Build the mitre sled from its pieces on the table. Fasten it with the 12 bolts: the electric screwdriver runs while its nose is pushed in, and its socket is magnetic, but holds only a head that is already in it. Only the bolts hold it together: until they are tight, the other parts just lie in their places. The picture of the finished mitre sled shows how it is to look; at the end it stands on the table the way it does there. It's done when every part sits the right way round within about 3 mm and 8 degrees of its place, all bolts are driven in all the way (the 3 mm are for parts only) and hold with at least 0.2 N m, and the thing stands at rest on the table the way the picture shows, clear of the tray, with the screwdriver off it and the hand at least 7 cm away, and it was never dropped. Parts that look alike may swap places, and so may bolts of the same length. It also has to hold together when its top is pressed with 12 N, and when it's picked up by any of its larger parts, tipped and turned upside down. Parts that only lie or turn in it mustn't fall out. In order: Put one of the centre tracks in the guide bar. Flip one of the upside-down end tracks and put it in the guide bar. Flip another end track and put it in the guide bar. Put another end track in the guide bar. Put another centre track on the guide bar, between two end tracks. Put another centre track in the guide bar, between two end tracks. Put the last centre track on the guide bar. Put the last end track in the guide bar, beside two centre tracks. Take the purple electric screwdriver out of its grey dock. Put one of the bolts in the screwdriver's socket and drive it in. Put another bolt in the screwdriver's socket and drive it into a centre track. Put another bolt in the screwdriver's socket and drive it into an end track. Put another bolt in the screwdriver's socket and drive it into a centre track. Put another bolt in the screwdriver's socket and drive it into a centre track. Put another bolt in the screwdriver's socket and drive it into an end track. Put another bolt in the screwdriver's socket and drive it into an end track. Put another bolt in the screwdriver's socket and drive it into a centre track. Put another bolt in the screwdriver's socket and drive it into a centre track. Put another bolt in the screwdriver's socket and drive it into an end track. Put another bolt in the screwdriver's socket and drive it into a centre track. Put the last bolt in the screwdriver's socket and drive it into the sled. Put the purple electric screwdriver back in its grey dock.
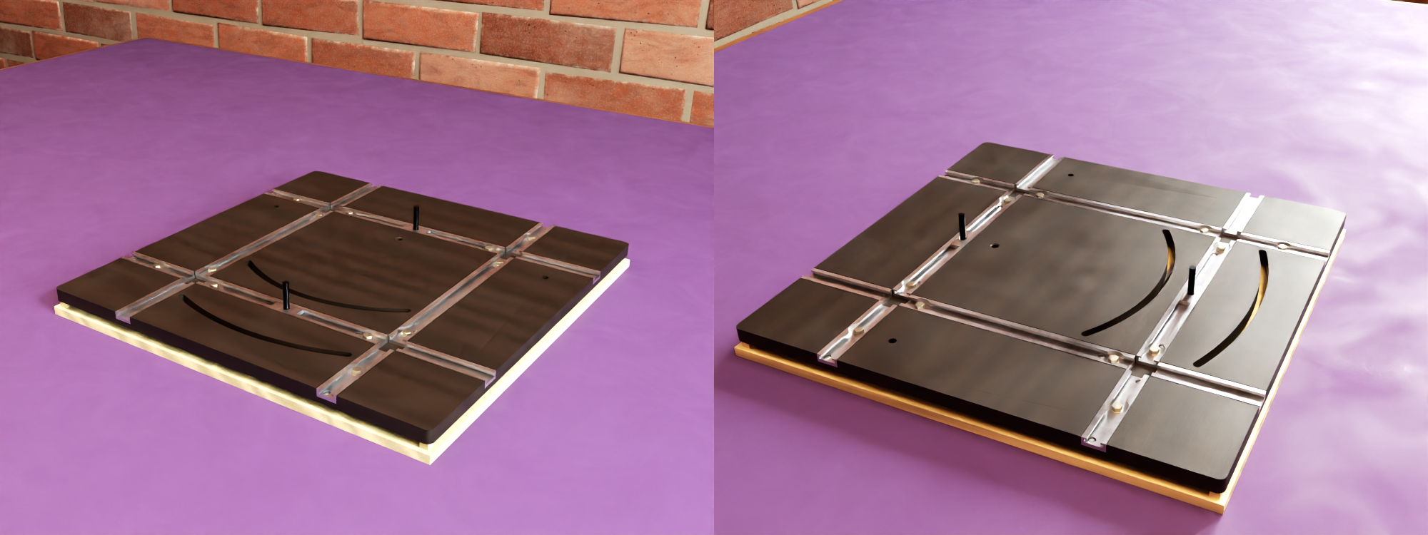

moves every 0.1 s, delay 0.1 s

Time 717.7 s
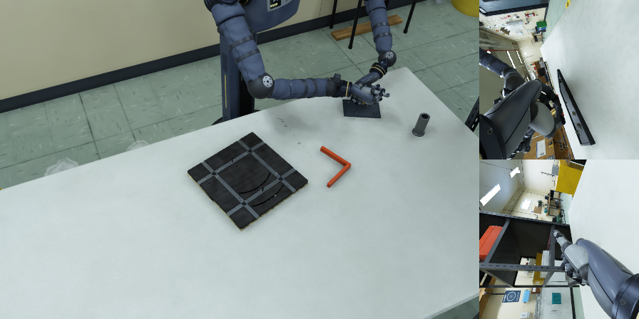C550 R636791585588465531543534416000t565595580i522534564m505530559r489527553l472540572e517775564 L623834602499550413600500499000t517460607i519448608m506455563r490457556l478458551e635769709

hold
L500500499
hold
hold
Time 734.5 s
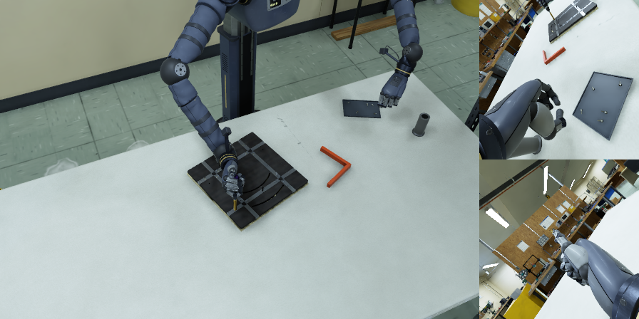C550 R507792467579489440439481423000t565596580i522534563m506530559r489527553l472540571e446748549 L640822591500600500560500580000t518464607i519441608m507457574r491460566l479461559e649744680

hold
hold
hold
hold
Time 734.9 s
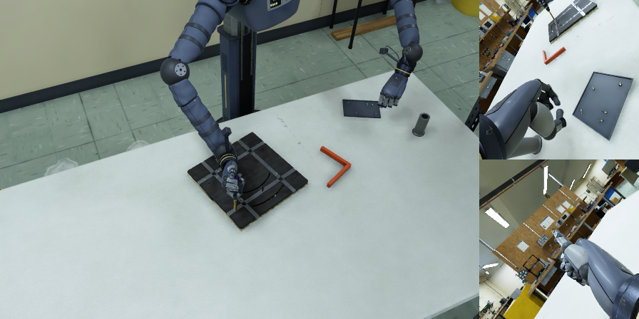C550 R507792467579489440439481423000t565596580i522534563m506530559r489527553l472540571e446748549 L640822591500600500560500580000t518464607i519441608m507457574r491460566l479461559e649744680

hold
hold
hold
hold
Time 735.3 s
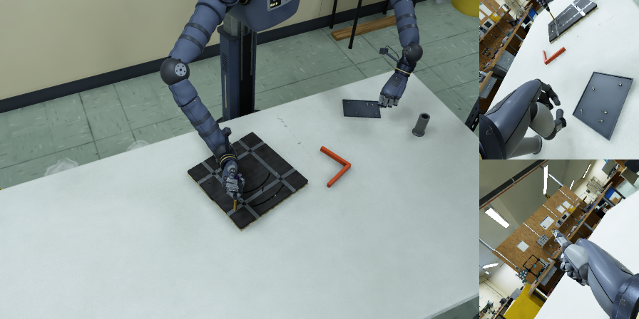C550 R507792467579489440439482423000t565596580i522534563m506530559r489527553l472540571e446748549 L640822590500600500560500580000t518464607i519441608m507457574r491460566l479461559e649744680

hold
hold
hold
hold
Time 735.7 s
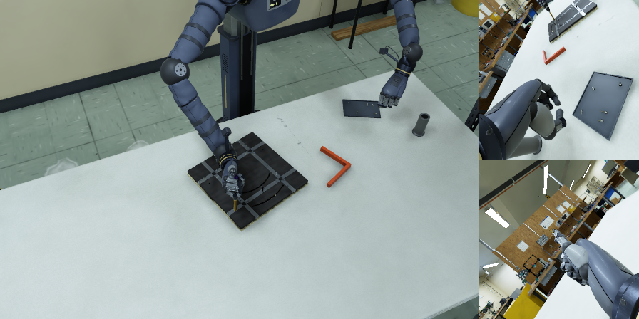C550 R507792467579489440439482423000t565596580i522534563m506530559r489527553l472540571e446748549 L640822590500600500560500580000t518464607i519441608m507457574r491460566l479461559e649744680

hold
R500504501
hold
hold
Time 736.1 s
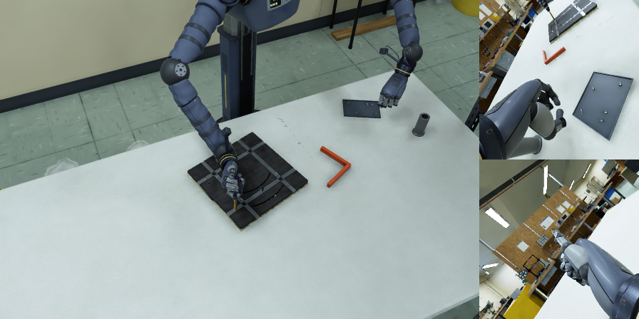C550 R507793468579489440439482423000t565596580i522534563m506530559r489527553l472540571e446748549 L640822590500600500560500580000t518464607i519441608m507457574r491460566l479461559e649744680

R500504500
R500505500
hold
R500505500
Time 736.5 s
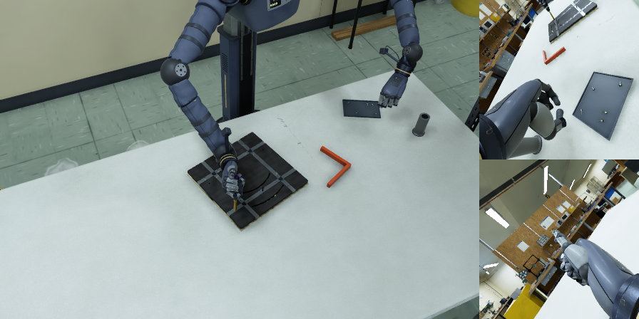C550 R507793467579489440439481423000t565596580i522534562m506530558r489526553l473539571e447748549 L640822591500600500560500580000t518464607i519441608m507457574r491460566l479461559e649744680

Rl500500497
hold
R501505501
hold
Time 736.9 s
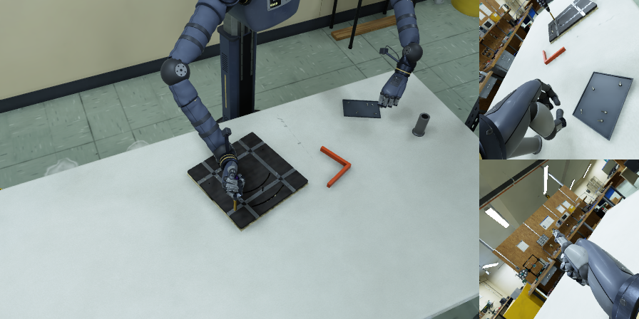C550 R508793467579489440439481423000t565596580i522534563m506530559r489527553l473539571e447748549 L640822591500600500560500580000t518464607i519441608m507457574r491460566l479461559e649744680

hold
R500506500
hold
hold
hold
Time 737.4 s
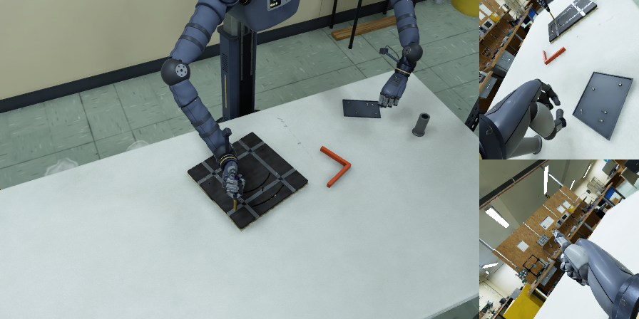C550 R508793467579489440439481423000t565596580i522534563m506530559r489527553l473539571e447749549 L640822591500600500560500580000t518464607i519441608m507457574r491460566l479461559e649744680

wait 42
R500504501 L500501499500499501500
R500502500 L499501500498497502500
R500499500 L498502502496494503500
R500494501 L497503503494491504500
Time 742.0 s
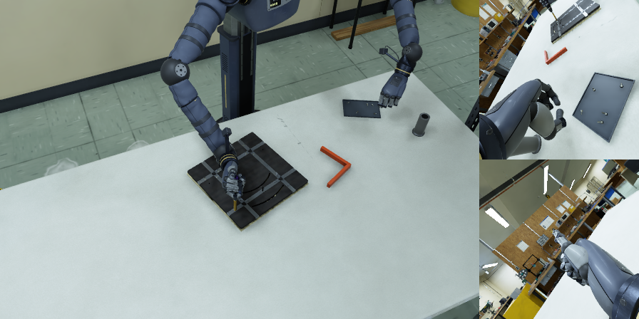C550 R508792467579489440439481423000t565596580i522534563m506530559r489527553l473539571e446748549 L640823591497600497557504582000t518464607i519441608m507457574r491460566l479461559e649745682

R501487502 L496503504493488506500
R504478504 L494503505492486507500
R508476511500499500500 L494503507491485507500
R517480521500497500500 L494504506491485507500
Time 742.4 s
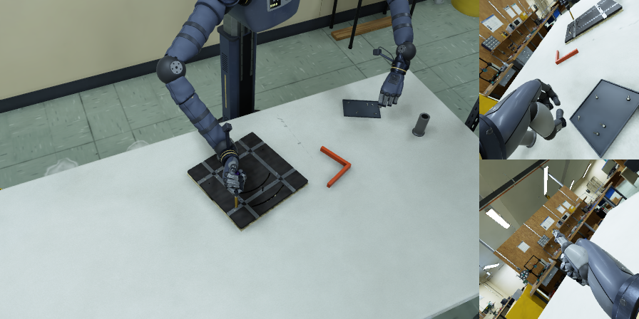C550 R509785470579488440439482423000t565596580i522534563m505530559r488527553l473539571e442744550 L637824592490598484538519591000t518464607i519441608m507457574r491460566l479461559e648748692

R524486529500496500500 L495505506492484507500
R530492534500496500500 L494505505493484507500
R533495538500495500500e504501497 L494504505493484506500
R534496540499493500500 L493504505493483506500
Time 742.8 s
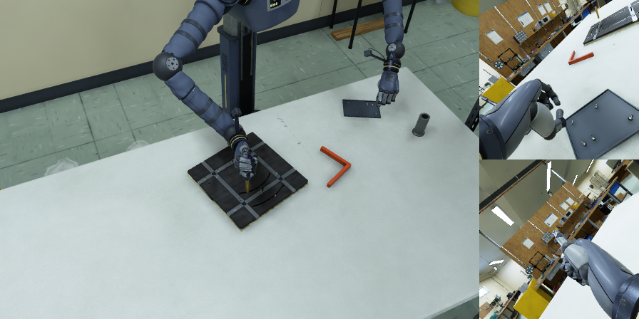C550 R522781484583488445444482419000t565596580i522534563m505530559r488527553l473539571e442743550 L634826594486594470513532594000t518464607i519441608m507457574r491460566l479461559e647750700

R532496539499492501500 L493504506494483506500
R532497539500491501500 L493503505495484506500
R532497539500490500500 L493503504496484506500
R532496540500489500500e508504497 L493505504497483506500
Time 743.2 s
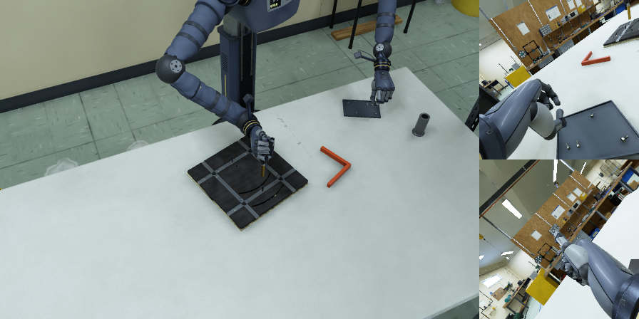C550 R536780502589488456454482413000t565596580i522534563m505530559r488527553l473539571e444746549 L631827596486590459486539591000t518464607i519441608m507457574r491460566l479461559e647749702

R531495540500488500500 L493505505498482505500
R530494539500486500500 L493505505499482505500
R529496539500485500500 L492504505500482505500
R529496539500485500500e509503497 L492503504501482505500
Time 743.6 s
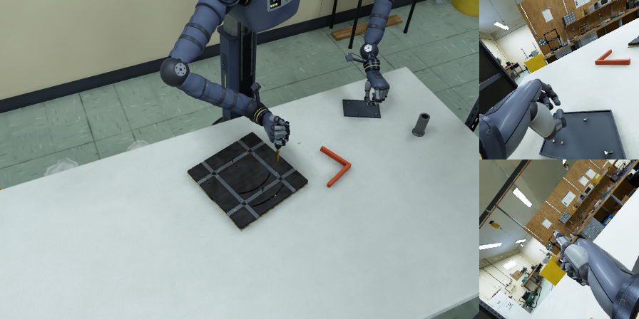C550 R549778520596487474472482406000t565596580i522534563m505530559r488527553l473539571e447748549 L629829597491588454459539583000t518464607i519441608m507457574r491460566l479461559e647751701

R529496539500484501500 L492504503503483505500
R528495538500483501500 L493504503505483504500
R527496538500483500500 L492504503507483503500e500505483
R525496537499483500500e511501495 L491503503508483502500
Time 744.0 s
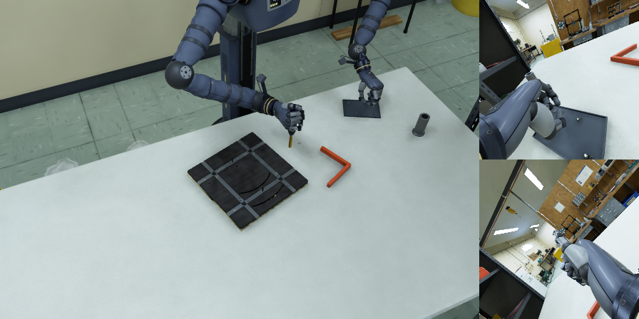C550 R562776537599487497495482402000t565596580i522534563m505530559r488527553l473539571e451750547 L625831599496591459437530571000t518464607i519441608m507457574r491460566l479461559e646753696

R524496536499482501500 L492503502510484501500
R524497536500481501500 L493504501512486501500
R523498536500481501500 L492504501513487500500
R521497534500482501500 L492503501514488498500
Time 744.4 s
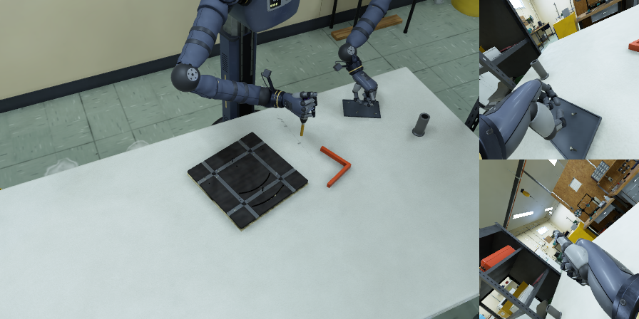C550 R572775554596487524522482404000t565596580i522534563m505530559r488527553l473539571e457751545 L622833601502597474422518559000t518464607i519441608m507457574r491460566l479461559e645756686

R518497528500485501500e513498495 L492504501514490497500
R512497519500490500500 L494506501512492497500
R506498511499494500500 L496508501509494498500
R502499505499497501500 L498508500506496499500
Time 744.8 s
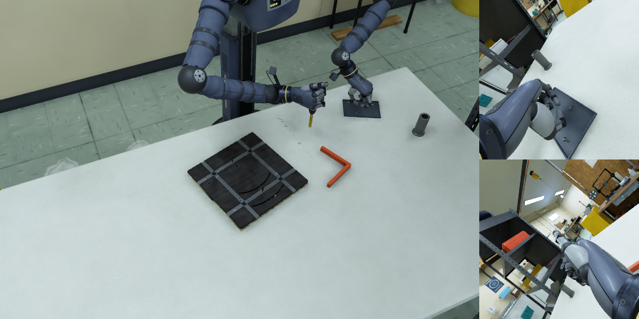C550 R577774564591487540537482409000t565596580i522534563m505530559r488527553l473539571e461751544 L620836602508599492415511552000t518464607i519441608m507457574r491460566l479461559e642759676

L499505500
L500502500
hold
L500500500
R500500500 Le501498497
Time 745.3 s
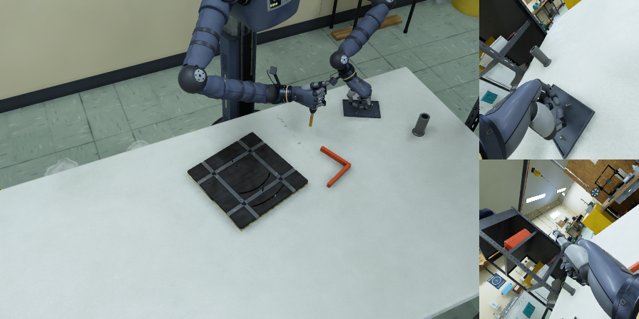C550 R578774565591488541538482409000t565596580i522534563m505530559r488527553l473539571e461750544 L620837602508600495414510551000t518464607i519441608m507457574r491460566l479461559e641760675

hold
hold
hold
hold
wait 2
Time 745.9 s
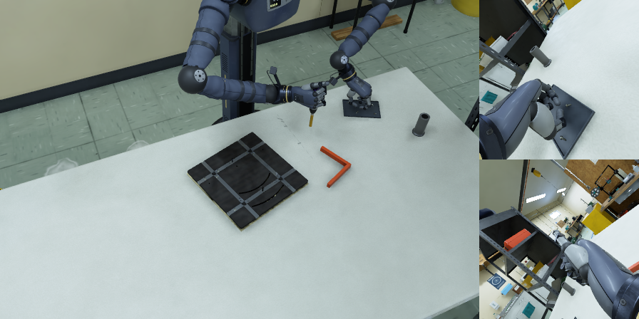C550 R578774564591488541538482409000t565596580i522534563m505530559r488527553l473539571e461751544 L620837602508599495414510551000t518464607i519441608m507457574r491460566l479461559e641760674

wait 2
L500500500
L499501498
L498502495501500501500
L497504492502500502500
L497505490501500503500
L497506492501500502500
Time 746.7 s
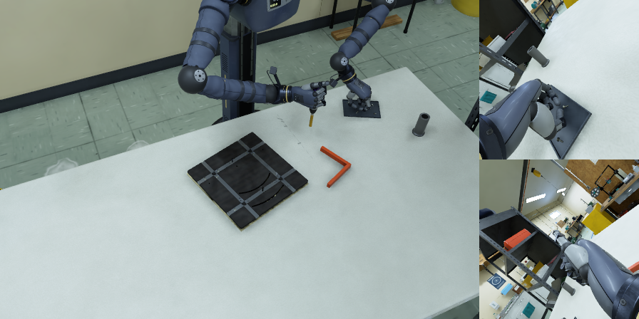C550 R578774564591488540538482409000t565596580i522534563m505530559r488527553l473539571e461751544 L619839599506600496414507551000t518464607i519441608m507457574r491460566l479461559e640760671

L499507496
L500506499
L500503500
hold
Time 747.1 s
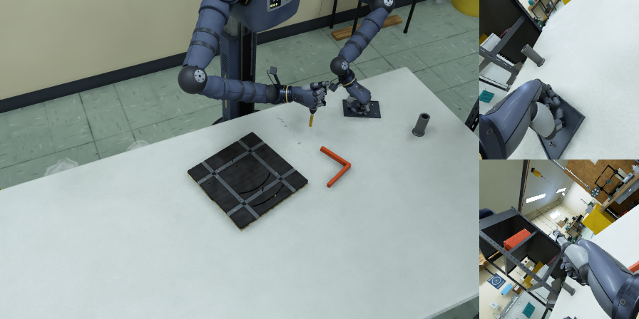C550 R578774565591488541538482409000t565596580i522534563m505530559r488527553l473539571e461751544 L618841597505600497414506551000t518464606i519441608m507457574r491460566l479461559e639762670

Lt500497500i500503500
L500501501t500495500i500505500
hold
Li501505500
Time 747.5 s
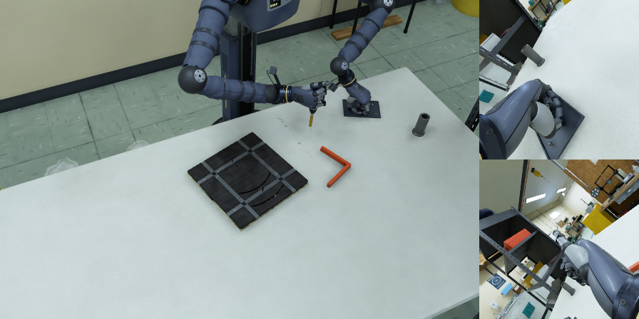C550 R578774564591488541538482409000t565596580i522534563m505530559r488527553l473539571e461751544 L618841597505600497414506551000t518460606i519445608m507457574r491460566l479461559e639762670

Lt500497500
Lt500501500i500501500
Lt500498498i500502498m500500498r500500498l500500499
Li500503498m500500497r500500497l500500497
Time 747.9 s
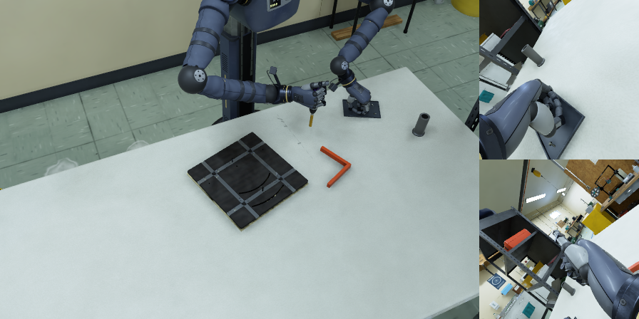C550 R578774565591488541538482409000t565596580i522534563m505530559r488527553l473539571e461751544 L618841597505600497414506551000t517460606i519447608m507457574r491460566l479461559e639762670

L500497500t501497498m500500497
L500491500t500498499m500500497r500500497
L501490500i500502499m500500497r500500497l501499498
Lm500500497l500499498
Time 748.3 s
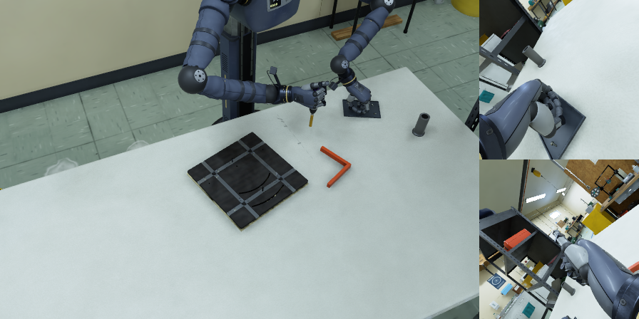C550 R578774565591488541538482409000t565596580i522534563m505530559r488527553l473539571e461751544 L618839597505600497414506551000t518460606i519447608m507456570r491460562l479460556e640761671

Lr499499498
hold
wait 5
L500499500500501500500
L500499500500504500500
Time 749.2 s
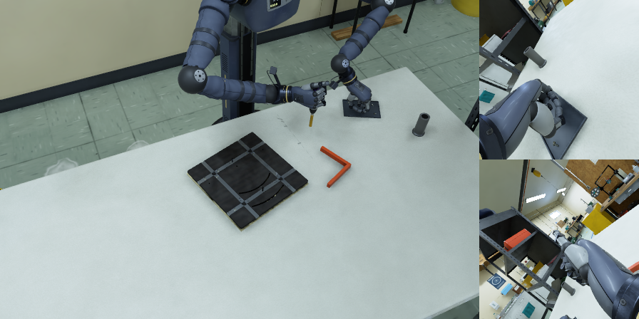C550 R578774564591488541538482409000t565596580i522534563m505530559r488527553l473539571e461751544 L618838597505600497414506551000t518460606i519447608m507456568r490459560l478460555e640761671

L500498501501509499500e505491502
L500496502502514498500
L500495501502517498500
L500496501502519498500
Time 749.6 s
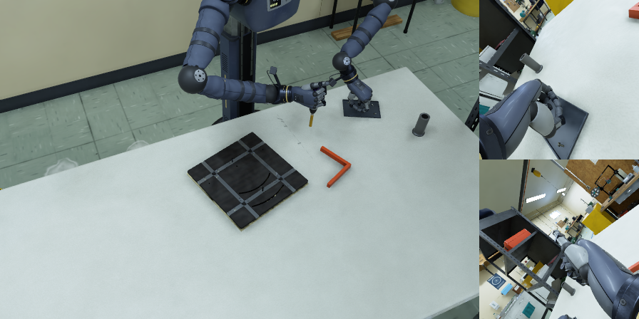C550 R578774564591488541538482409000t565596580i522534563m505530559r488527553l473539571e461750544 L618837598507600498426506567000t518460606i519447608m507456568r490459560l478460555e643756673

L500496501502519498500t500499500
L501496502502519498500e508486506
L501496501502519497500
L500496501502519497500
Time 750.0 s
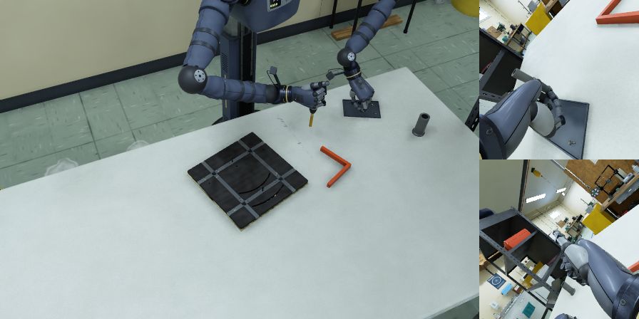C550 R578774565591488541538482409000t565596580i522534563m505530559r488527553l473539571e461751544 L619835598510599499448506585000t518460606i519447608m507456568r490459560l478460555e646751675

L500496501502519498500
L501496502502519497500e505485505
L501497502501519496500
L500498502501518496500
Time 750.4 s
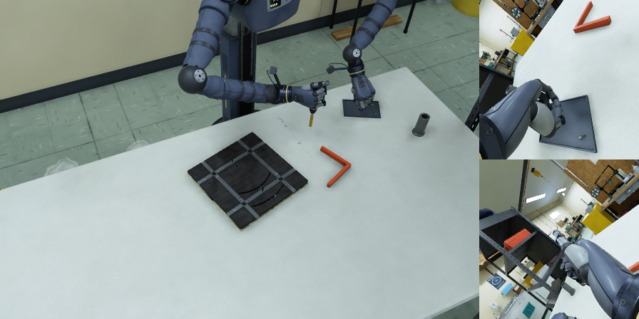C550 R578774565591488541538482409000t565596580i522534563m505530559r488527553l473539571e461750544 L619834599515599498475506597000t518460606i519447608m507456568r490459560l478460555e648745678

L500499502500518496500
L500498502500519495500e504488503
L500499503500519495500
L500498503500518495500
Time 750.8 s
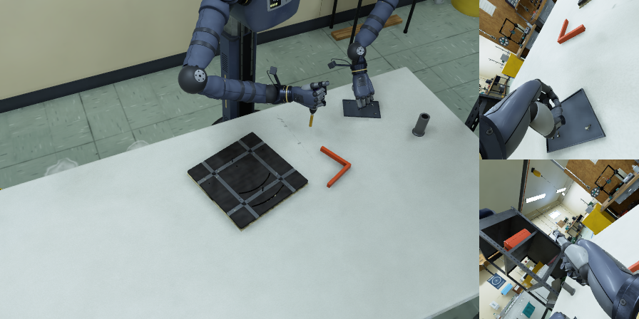C550 R578774565591488541538482409000t565596580i522534563m505530559r488527553l473539571e461751544 L619833599521597493504506600000t518460606i519447608m507456568r490459560l478460555e650741679

L501499503500518495500
L501498502500519495500
L501499502500518495500
L501499502498517495500e502491500
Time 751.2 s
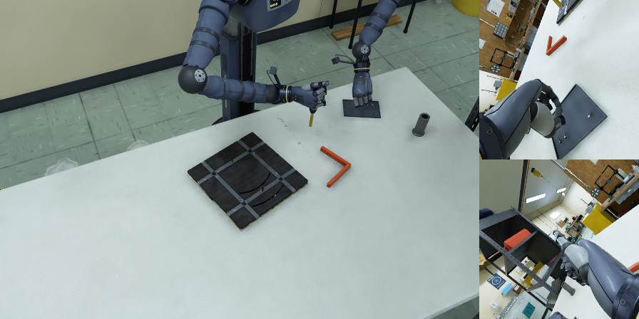C550 R578774565591488541538482409000t565596580i522534563m505530559r488527553l473539571e461751544 L620833600526596487531504595000t518460606i519447608m507456568r490459560l478460555e651736680

L501499503497517495500
L501499503497518494500
R501499501 L501500503496518494500
R503500501501500501500 L501500503496517494500
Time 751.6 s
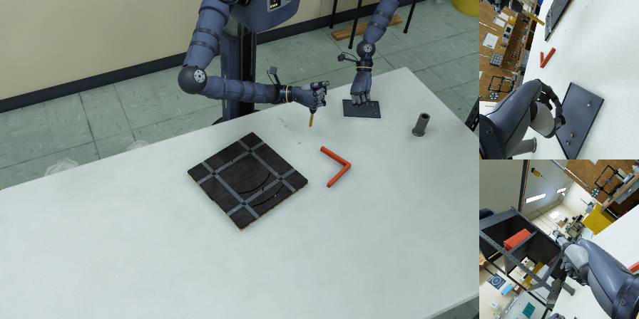C550 R578774565591488540538482409000t565596580i522534563m505530559r488527553l473539571e461751544 L620832601530592475556505583000t518460606i519447608m507456568r490459560l478460555e651735682

R509500500504500501500 L501500504496517494500
R517501499508499500500 L502500503496518494500
R527503499512499500500e526508498 L502501504495518494500
R536504500516499500500 L501501503493517495500
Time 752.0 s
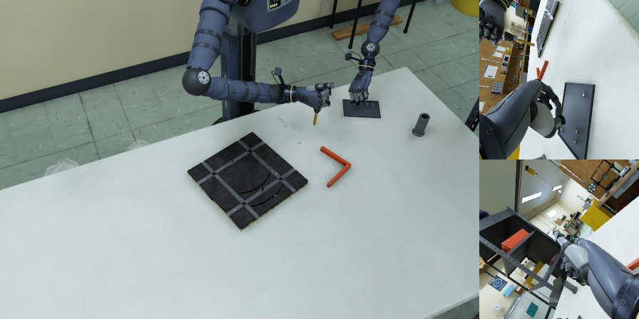C550 R585775564590483540539492408000t565596580i522534563m505530559r488527553l473539571e467753543 L621832601530587461576504565000t518460606i519447608m507456568r490459560l478460555e651736687

R543505503517499500500 L502502504492516495500
R546508507518499500500e543516504 L502503504492516495500
R547509511517499500500 L503502504491516495500
R548509514515499501500 L503502504491516495500
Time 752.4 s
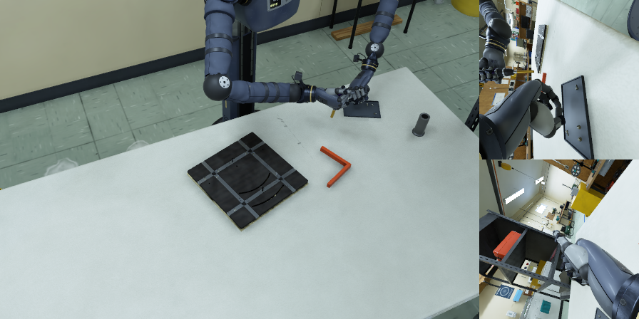C550 R604778567589472536541516410000t565596580i522534563m505530559r488527553l473539571e485760545 L622833602524579444590504544000t517460606i519447608m507456568r490459560l478460555e649744697

R547510517513499501500e545516513 L503503505490516495500
R546510519510500501500 L502503504489515496500
R544509521508500501500e544513519 L503504505488514496500
R542508523506500501500 L502504504487514497500
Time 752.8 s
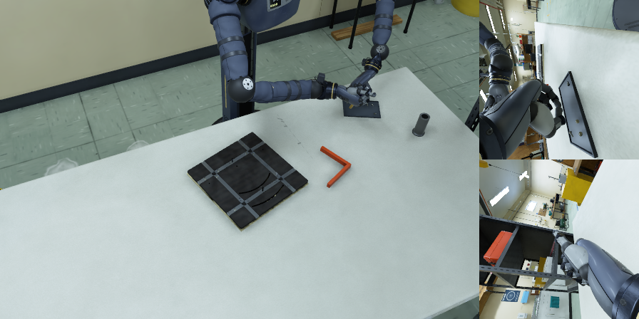C550 R624782575588466532542530415000t565596580i522534563m505530559r488527553l473539571e505767553 L623834604515567428598502522000t517460606i519447608m507456568r490459560l478460555e644754705

R534509522504500501500e535509521 L502504503487513498500
R524512519503500501500 L502503502487513498500
R514513514 L502503502490511498500t501498499
R506513511 L501502501493507498500
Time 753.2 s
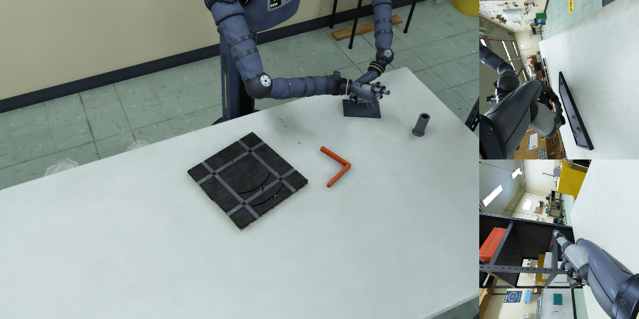C550 R636787583588464531543534416000t565596580i522534563m505530559r488527553l473539571e516772561 L623835605502553415600502503000t518460606i519447608m507456568r490459560l478460555e641761707

R501511508 L500500500496503499500
R500508506
R500504503
L500500500
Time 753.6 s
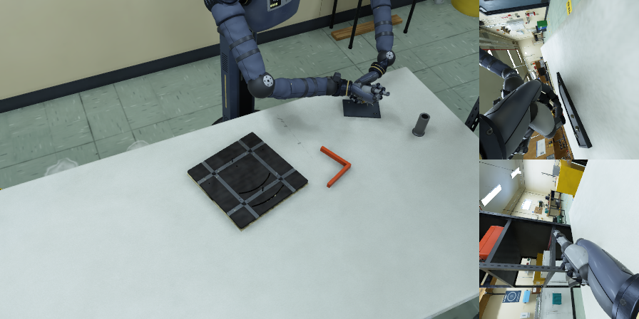C550 R636791585588465531542534416000t565596580i522534563m505530559r488527553l473539571e517774564 L623835605500550413600501500000t518460606i519447608m507456568r490459560l478460555e640762707

hold
Lt500498499
hold
hold
hold
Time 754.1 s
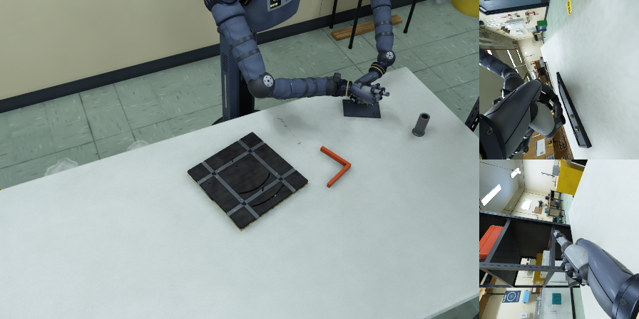C550 R636791585589465531542534416000t565596580i522534563m505530559r488527553l473539571e517774564 L623835604500550413600501500000t518460606i519447608m507456568r490459560l478460555e640762707

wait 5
Lt500497499i501503499
Lt500495498i501504498m500499498r500499498l501500499
L500499500i501505497m500500497l500499498
L501497500r500499497
L501496500500501499500t501495497m500500497l500499498
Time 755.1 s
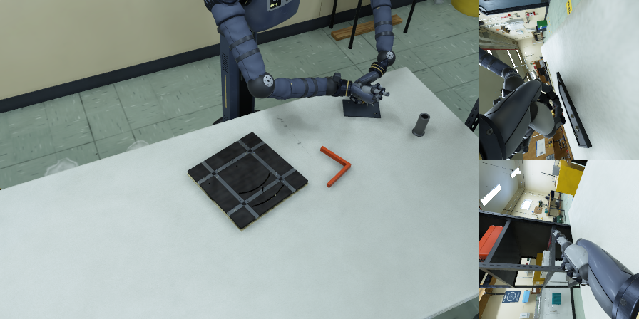C550 R636791585589465531542534416000t565596580i522534563m505530559r488527553l473539571e517774564 L623835604500550414600501500000t518459606i519447608m507456566r490458559l478459553e640761707

L500497499r500499498
L500498498500500500500
L500498497m500499499r500499499l500500499
hold
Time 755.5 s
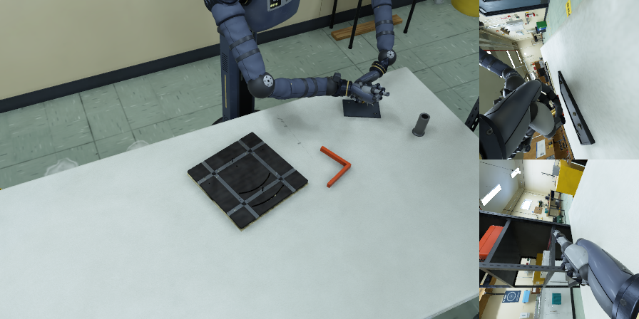C550 R636791585589465531542534416000t565596580i522534563m505530559r488527553l473539571e517774564 L624834604500550414600500500000t518459606i519447608m507456564r490458557l478458552e641761706

L500499497t500495497
L500500497
L500500497
hold
